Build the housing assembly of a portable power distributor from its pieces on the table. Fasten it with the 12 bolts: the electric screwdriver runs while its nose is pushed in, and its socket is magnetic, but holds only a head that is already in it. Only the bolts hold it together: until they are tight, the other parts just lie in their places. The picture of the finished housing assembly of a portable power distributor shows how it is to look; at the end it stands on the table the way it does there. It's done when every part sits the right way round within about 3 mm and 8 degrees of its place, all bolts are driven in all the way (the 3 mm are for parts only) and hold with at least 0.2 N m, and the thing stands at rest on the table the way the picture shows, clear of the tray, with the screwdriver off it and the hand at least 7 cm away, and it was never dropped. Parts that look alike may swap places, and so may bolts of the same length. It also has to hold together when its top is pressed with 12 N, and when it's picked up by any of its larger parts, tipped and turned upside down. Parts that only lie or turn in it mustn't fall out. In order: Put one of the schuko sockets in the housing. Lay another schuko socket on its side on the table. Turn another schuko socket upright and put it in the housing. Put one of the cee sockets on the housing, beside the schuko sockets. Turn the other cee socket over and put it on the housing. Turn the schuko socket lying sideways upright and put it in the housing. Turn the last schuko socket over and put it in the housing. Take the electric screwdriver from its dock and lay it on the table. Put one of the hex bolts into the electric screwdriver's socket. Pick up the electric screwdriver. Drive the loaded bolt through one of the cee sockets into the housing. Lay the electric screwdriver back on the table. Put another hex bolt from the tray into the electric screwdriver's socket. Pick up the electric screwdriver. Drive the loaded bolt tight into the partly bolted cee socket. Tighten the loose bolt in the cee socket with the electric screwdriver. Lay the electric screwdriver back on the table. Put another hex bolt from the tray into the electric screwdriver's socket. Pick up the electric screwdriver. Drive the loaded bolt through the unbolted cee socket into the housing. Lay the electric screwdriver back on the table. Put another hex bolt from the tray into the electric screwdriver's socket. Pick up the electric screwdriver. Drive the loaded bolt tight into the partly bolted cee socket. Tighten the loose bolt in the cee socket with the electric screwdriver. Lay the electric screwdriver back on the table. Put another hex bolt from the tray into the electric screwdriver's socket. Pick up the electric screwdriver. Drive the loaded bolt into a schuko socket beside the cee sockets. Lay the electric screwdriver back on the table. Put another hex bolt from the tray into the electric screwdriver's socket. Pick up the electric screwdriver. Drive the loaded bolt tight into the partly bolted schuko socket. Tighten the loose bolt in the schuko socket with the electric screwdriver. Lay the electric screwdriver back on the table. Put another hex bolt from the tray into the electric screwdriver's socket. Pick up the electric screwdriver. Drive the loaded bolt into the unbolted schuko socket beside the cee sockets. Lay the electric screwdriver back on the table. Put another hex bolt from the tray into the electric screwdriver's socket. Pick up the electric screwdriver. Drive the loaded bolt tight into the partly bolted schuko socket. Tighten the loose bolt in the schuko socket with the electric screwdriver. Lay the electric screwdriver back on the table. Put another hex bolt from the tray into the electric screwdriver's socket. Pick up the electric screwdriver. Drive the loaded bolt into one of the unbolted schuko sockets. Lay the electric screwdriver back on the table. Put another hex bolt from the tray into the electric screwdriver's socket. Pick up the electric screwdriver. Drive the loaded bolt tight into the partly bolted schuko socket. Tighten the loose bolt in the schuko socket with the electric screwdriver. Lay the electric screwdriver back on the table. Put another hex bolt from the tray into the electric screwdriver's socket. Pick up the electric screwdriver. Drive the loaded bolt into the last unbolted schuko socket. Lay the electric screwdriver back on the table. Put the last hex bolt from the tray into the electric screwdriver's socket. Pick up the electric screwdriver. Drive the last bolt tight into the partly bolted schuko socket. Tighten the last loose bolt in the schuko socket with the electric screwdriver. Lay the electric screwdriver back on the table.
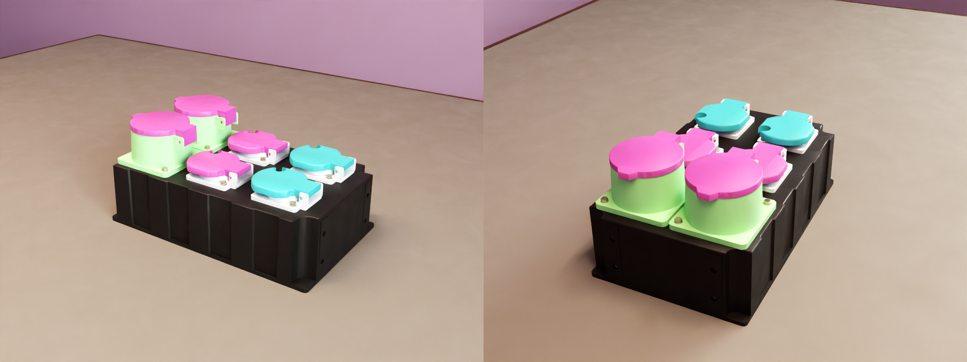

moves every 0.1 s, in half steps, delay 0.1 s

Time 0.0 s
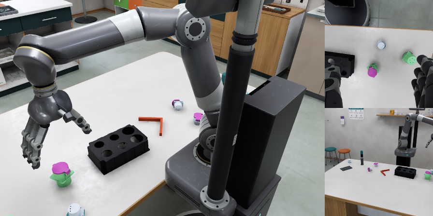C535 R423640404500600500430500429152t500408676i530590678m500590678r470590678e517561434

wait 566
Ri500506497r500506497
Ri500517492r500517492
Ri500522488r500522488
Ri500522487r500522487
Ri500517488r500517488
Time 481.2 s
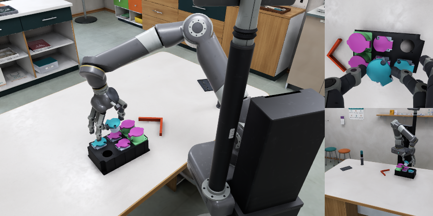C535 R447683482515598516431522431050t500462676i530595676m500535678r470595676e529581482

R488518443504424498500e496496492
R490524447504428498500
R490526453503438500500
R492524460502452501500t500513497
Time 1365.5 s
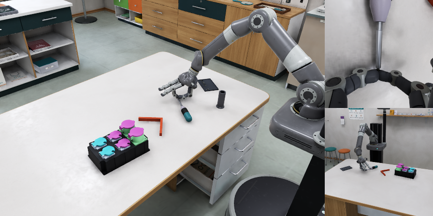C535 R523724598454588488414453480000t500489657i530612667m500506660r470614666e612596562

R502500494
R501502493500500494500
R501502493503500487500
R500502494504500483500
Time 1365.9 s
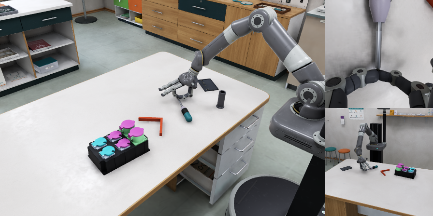C535 R523724597455589489414454480000t500489657i530612667m500506660r470614666e612595561

R498498496504500483500
R500498497503500487500
hold
R502502501
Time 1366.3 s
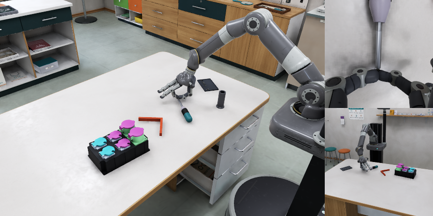C535 R523724596466594491409465478000t500489657i530612667m500506660r470614666e605595554

R499502504
R498500506
R498498509
R499498510
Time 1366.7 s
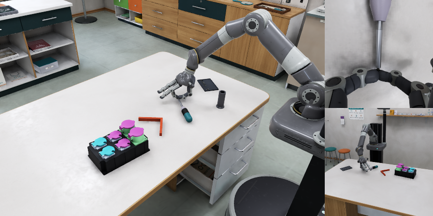C535 R523724597466594491409465478000t500489657i530612667m500506660r470614666e605596555

R499500507
R499500504
hold
hold
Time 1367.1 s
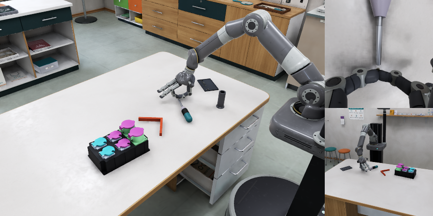C535 R523724599466594491409465478000t500489657i530612667m500506660r470614666e604597555

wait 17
R500500497
R500500494499500504500
R501502493499502507500
R505502494498502506500
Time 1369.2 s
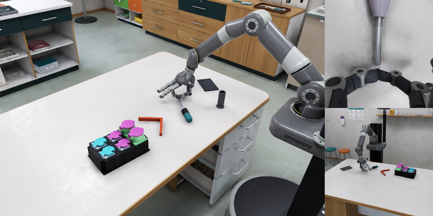C535 R523724598465593491409464478000t500489657i530612667m500506660r470614666e605596556

R504500493499500504500
R502500491
R502500494
R501500496
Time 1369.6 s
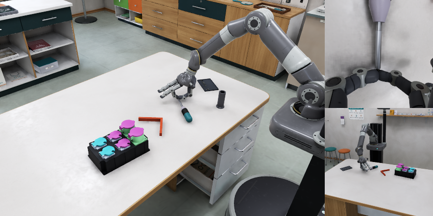C535 R523724596462592491410461479000t500489658i530612667m500506660r470614666e607595557

R500500494500500497500
R498500496502500488500
R500500497504500483500
R498500499505500481500
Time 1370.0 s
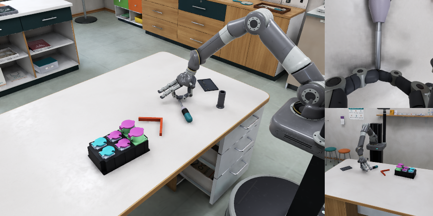C535 R523724596467594492408466479000t500489657i530612667m500506660r470614666e603596553

R501500498504500485500
hold
R500500500
R497500503
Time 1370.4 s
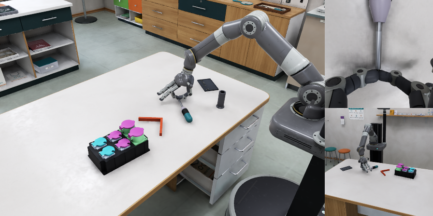C535 R524725596475597494406474478000t500489658i530612667m500506660r470614666e600597550

R496500505
R496498507
R498498509
R498500509
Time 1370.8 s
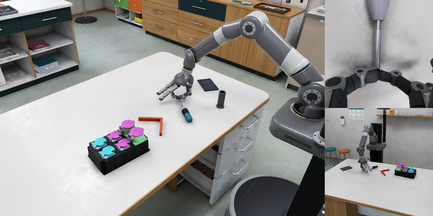C535 R523725597475597494406474478000t500489657i530612667m500506660r470614666e600597550

R498502506
hold
hold
hold
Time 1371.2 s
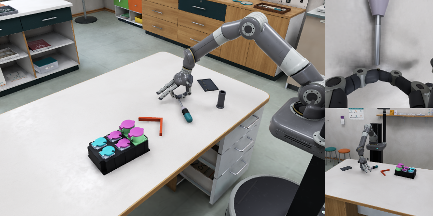C535 R523725598475597494406474478000t500489657i530612667m500506660r470614666e600598551

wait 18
R501500498499498504500
R504500495498496509500
R505498497498494512500
R505496494498494512500
